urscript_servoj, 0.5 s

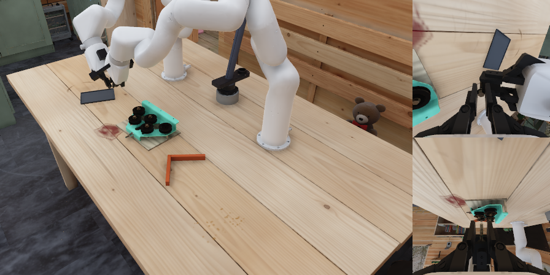R joints 4 -4 -12 145 50 58 47, 419 -247 129, -1 67 -74, -100 -1 0, 20. L joints 30 26 25 109 25 23 30, 418 -204 151, -1 -54 -84, 0 -84 54, 13. Camera 890 962 810, -49 -61 -62, -78 62 0
servoj([0.0706, -0.0734, -0.2132, 2.5315, 0.8680, 1.0209, 0.8208]) # right
rq_move(198) # right
servoj([0.5260, 0.4559, 0.4412, 1.8994, 0.4315, 0.4057, 0.5165]) # left
rq_move(217) # left

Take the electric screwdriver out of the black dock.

servoj([0.0474, -0.1995, -0.3237, 2.4931, 0.6453, 1.1275, 0.7798]) # right
rq_move(83) # right
servoj([0.5662, 0.2681, 0.3541, 2.0620, 0.3209, 0.4633, 0.6527]) # left
rq_move(255) # left
